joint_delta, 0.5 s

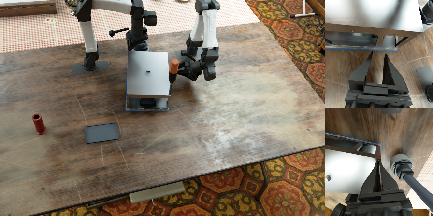R joints 82 -5 105 78 90 -18, 105 -92 898, 0 2 -100, -99 -17 -1, 5. L joints 7 7 130 59 45 67, 241 128 833, -28 -68 -68, -92 38 0, 32. Camera 1401 -410 2071, -58 25 -78, 29 95 9

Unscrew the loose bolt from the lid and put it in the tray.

R573446547516496015498
